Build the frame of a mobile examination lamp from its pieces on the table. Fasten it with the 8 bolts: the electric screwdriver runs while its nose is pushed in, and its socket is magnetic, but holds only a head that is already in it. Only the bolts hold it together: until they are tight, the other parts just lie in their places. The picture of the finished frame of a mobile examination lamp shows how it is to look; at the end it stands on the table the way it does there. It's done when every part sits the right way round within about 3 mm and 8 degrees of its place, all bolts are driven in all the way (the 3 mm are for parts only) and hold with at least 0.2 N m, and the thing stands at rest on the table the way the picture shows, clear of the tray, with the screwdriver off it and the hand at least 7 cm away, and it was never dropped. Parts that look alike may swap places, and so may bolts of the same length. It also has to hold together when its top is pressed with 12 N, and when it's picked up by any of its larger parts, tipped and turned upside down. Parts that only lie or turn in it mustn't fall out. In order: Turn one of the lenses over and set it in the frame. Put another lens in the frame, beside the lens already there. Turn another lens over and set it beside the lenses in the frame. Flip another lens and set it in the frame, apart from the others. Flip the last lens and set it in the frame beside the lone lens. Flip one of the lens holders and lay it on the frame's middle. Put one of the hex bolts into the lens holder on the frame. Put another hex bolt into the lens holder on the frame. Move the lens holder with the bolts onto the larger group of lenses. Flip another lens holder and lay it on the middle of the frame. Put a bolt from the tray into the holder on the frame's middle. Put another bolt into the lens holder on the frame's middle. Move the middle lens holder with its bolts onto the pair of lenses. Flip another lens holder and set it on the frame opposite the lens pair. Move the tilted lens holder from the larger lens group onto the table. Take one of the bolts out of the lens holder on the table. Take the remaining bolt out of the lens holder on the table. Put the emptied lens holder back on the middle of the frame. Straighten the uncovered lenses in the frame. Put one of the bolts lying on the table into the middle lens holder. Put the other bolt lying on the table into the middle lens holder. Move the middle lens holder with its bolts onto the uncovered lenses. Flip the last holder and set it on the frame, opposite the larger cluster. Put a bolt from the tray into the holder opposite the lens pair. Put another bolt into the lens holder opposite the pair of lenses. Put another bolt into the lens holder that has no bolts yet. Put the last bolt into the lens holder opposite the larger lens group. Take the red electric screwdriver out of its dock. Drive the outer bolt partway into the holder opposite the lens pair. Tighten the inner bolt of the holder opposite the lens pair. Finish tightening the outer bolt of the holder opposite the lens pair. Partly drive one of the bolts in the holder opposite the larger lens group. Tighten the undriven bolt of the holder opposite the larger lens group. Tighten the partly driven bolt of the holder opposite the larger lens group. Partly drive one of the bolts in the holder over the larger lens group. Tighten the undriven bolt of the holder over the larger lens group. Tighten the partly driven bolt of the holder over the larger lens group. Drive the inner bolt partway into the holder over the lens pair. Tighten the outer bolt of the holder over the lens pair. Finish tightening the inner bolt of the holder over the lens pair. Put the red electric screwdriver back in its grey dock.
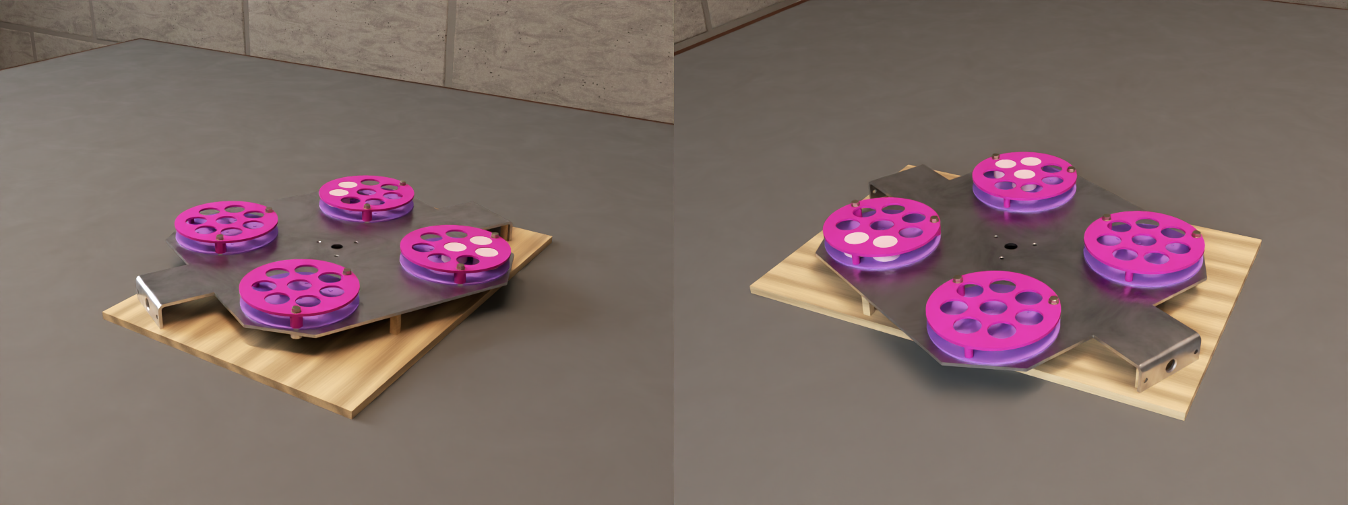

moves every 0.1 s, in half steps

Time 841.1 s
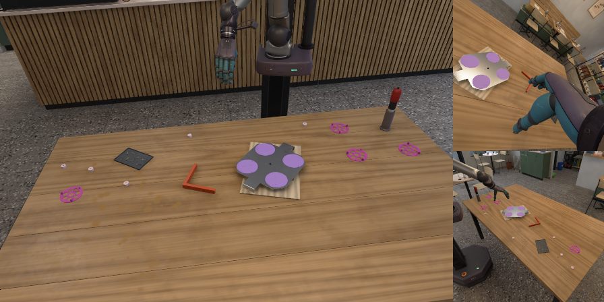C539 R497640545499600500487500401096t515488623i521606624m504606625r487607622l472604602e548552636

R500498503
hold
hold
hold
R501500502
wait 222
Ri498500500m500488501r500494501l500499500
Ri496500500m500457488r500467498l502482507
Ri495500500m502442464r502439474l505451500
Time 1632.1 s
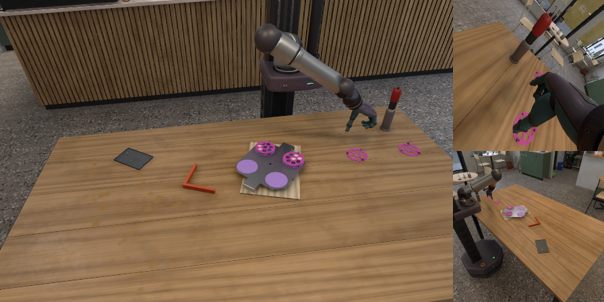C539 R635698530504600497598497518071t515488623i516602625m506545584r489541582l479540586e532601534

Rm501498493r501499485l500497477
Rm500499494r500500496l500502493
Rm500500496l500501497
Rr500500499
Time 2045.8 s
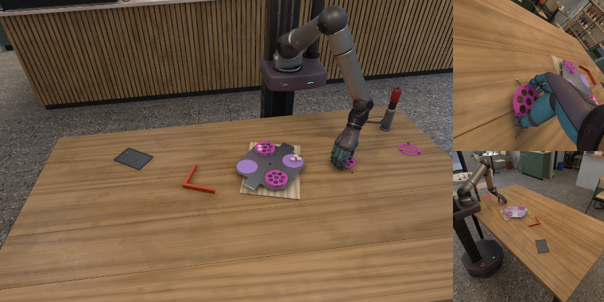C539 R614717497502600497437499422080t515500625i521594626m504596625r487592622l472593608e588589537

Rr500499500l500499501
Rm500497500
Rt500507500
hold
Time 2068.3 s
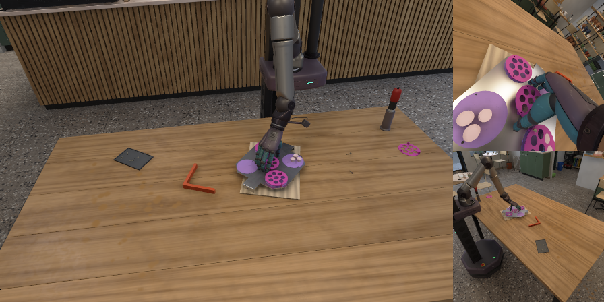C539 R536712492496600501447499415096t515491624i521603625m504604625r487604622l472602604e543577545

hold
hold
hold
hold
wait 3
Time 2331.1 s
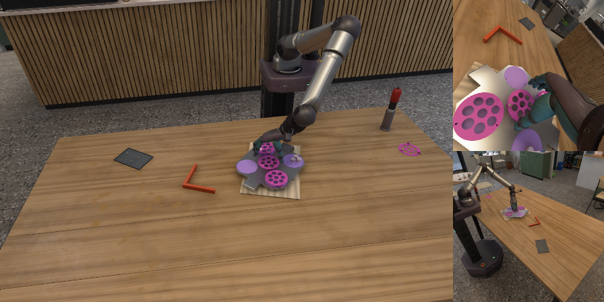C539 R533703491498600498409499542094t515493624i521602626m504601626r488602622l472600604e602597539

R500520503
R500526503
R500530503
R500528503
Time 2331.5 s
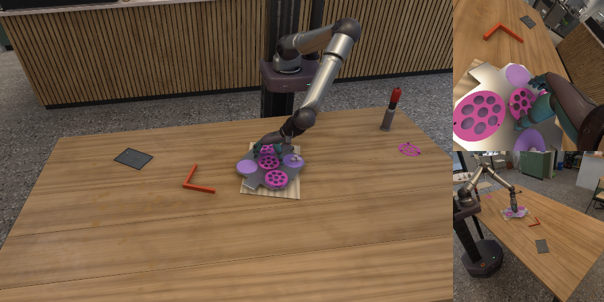C539 R533707491498600498409499542094t515493624i521602626m504601626r488602622l472600604e602600538

R498524501
R498516501
R498512501
hold
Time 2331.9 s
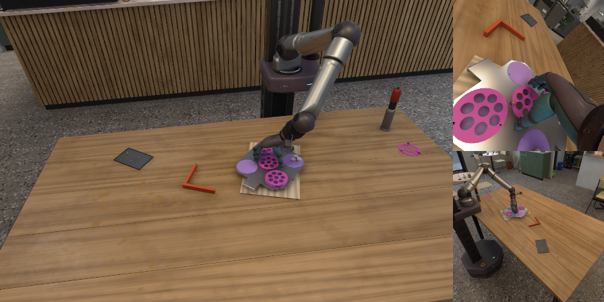C539 R533710491498600498409499542094t515493624i521602626m504601626r488602622l472600604e602602536

hold
hold
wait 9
Rt500509500i500491500m500491500r500491500l500496502
Rt500503501i500499501m500499500r500494500l500497502
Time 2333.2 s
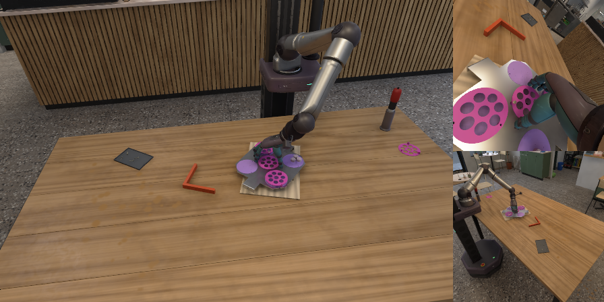C539 R533711491498600498409499542084t515498625i521596626m504597626r488597622l472598606e602602536

Rt500506501i500498500m500499500r500495500l500496502
Rt500506501i500498500m500499500r500498500l500497501
Ri500495500m500498500r500498500
Ri500499499
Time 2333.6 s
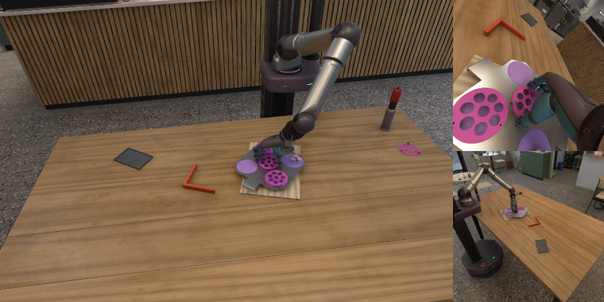C539 R533711491498600498409499542082t515499625i521595627m504597626r488594622l472594607e602602536

R498500501i500500499
Ri500501499
Ri500501499
Ri500501499
Ri500501499
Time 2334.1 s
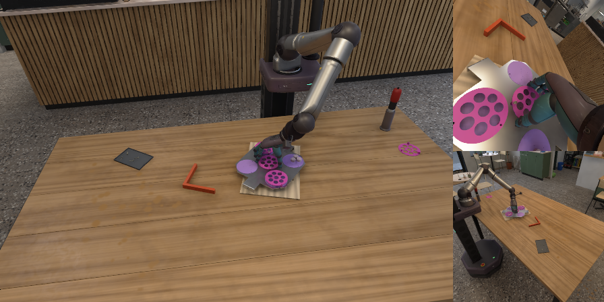C539 R533711491497600498409499542082t514499625i521595627m504597626r488594622l472594607e602602536

Ri500501499
Ri500501499
Rt501505501i500501499
Ri500501499
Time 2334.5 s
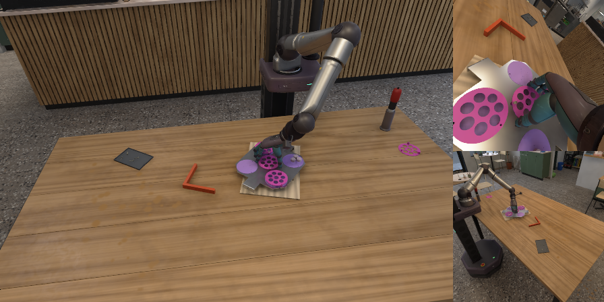C539 R533711491497600498409499542082t514499625i521595627m504597626r488594622l472594607e602602536

Ri500501499
Ri500501499
Ri500501499
Ri500501499
Ri500501499
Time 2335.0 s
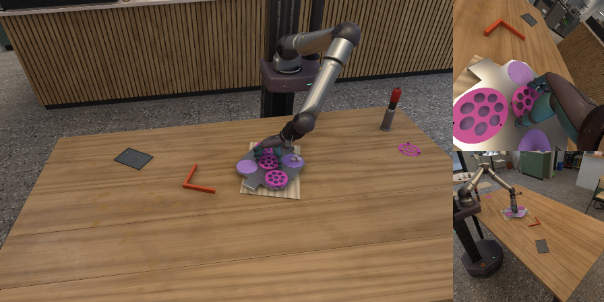C539 R533711491497600498409499542082t515499626i521595627m504597626r488594622l472594607e602602536

Ri500501499
Ri500501499
Ri500501499
Ri500501499
Ri500501499
Ri500501499
Ri500501499
Ri500501499
Ri500501499
Ri500501499
Ri500501499
Ri500501499
Ri500501499
Ri500501499
Ri500501499
Rt501506500i500501499
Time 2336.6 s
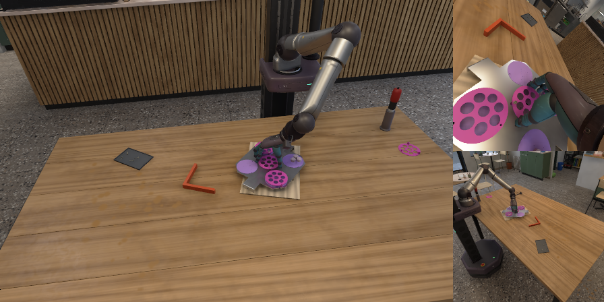C539 R533711491497600498409499542082t515499626i521595627m504597626r488594622l472594607e602602536

Ri500501499
Ri500501499
Rt500505501i500501499
Ri500501499
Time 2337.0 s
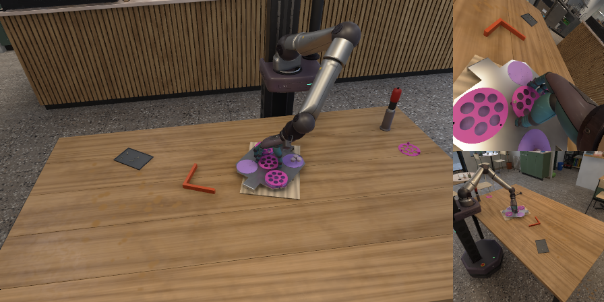C539 R533711491497600498409499542082t515499625i521595627m504597626r488594622l472594607e602602536

Ri500501499
Ri500501499
Ri500501499
Ri500501499
Ri500501499
Ri500501499
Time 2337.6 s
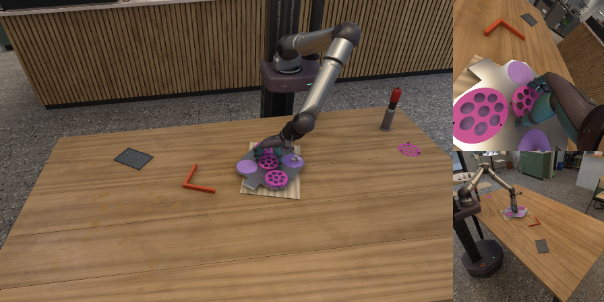C539 R533711491497600498409499542082t515499625i521595627m504597626r488594622l472594607e602602536

Ri500501499
Ri500501499
Ri500501499
Ri500501499
Ri500501499
Ri500501499
Ri500501499
Ri500501499
Ri500501499
Ri500501499
Ri500501499
Ri500501499
Rt500504500
Rt500501500
Rt500499500m500501500r500501500l500501500
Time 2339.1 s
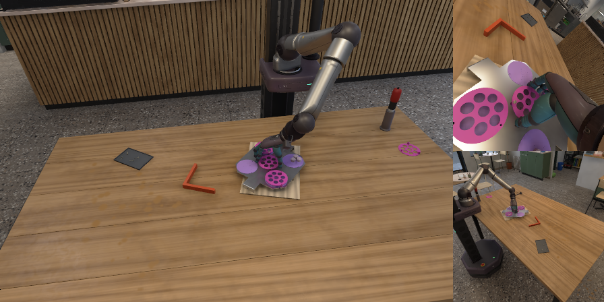C539 R533711491497600498409499542083t515498625i521595627m504597626r488594622l472594607e602602536

hold
hold
Rm500501500r500501500
Ri500503499
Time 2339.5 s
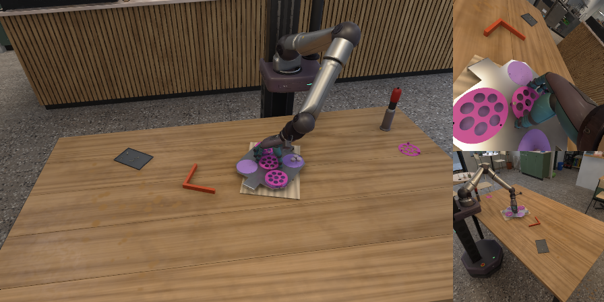C539 R533711491497600498409499542084t515496625i521593628m504598626r488595622l472595607e602602536

Ri500504499
hold
Rt500502501i500505499
hold
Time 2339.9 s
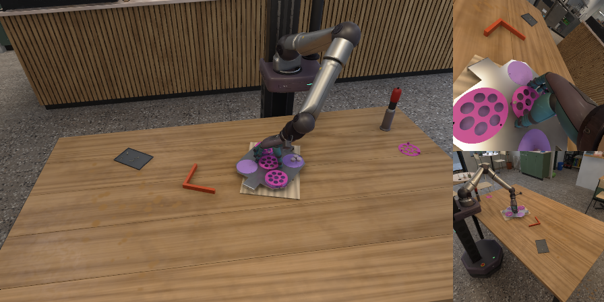C539 R533711491498600498409499542085t515497626i521597627m504598626r488595622l472595607e602602536

Ri500503499
Rt500498500i501500500m500503500r500506500l500504498
Rt500497499i500498500l500506497
Rt500497499i500499500r500505500l500508496
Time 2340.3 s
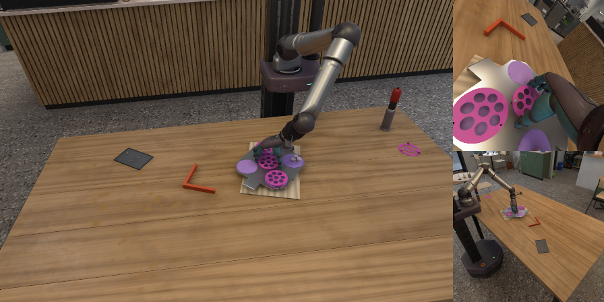C539 R533711491498600498409499542088t515496625i521596627m504601626r488601622l472598605e602602536

Rt500497499i500502499l500505497
Ri500504499l500502499
Rt500498500
Ri500502500
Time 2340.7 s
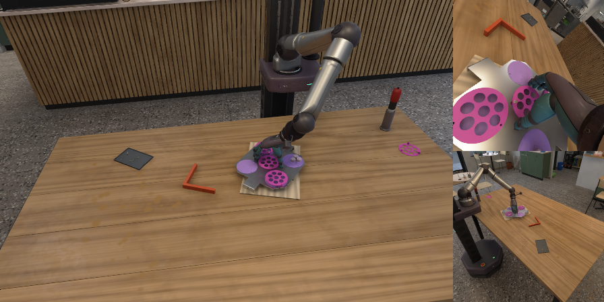C539 R533711491498600498409499542093t515493624i521600626m504601626r488602622l472602604e602602536

Rl500499501
hold
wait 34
R498498504
hold
